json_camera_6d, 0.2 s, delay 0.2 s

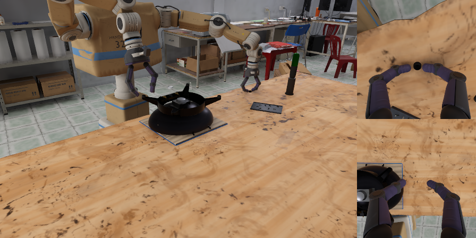R -121 -101 954, 20 97 16, -80 26 -54, 46, tips 0 -31 146, 0 31 147. L 419 -160 1577, 1 90 43, 93 -17 34, 22, tips 0 20 130, 0 -19 131. Base. Camera 542, 0 -90 -43
{"right": {"position": [-0.121, -0.101, 0.954], "rotation": [0.561, 0.018, -0.828, -0.802, 0.258, -0.538], "gripper": 0.046, "thumb": [0.000, -0.031, 0.146], "index": [0.000, 0.031, 0.147]}, "left": {"position": [0.419, -0.160, 1.577], "rotation": [-0.375, -0.398, 0.837, 0.927, -0.166, 0.337], "gripper": 0.022, "thumb": [0.000, 0.020, 0.130], "index": [0.000, -0.019, 0.131]}, "base": [0.000, 0.000, 0.000]}

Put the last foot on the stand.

{"right": {"position": [-0.121, -0.101, 0.954], "rotation": [0.560, 0.018, -0.828, -0.802, 0.260, -0.537], "gripper": 0.046, "thumb": [0.000, -0.031, 0.146], "index": [0.000, 0.031, 0.147]}, "left": {"position": [0.420, -0.155, 1.578], "rotation": [-0.375, -0.398, 0.837, 0.927, -0.166, 0.336], "gripper": 0.021, "thumb": [0.000, 0.019, 0.130], "index": [0.000, -0.018, 0.131]}, "base": [0.000, 0.000, 0.000]}
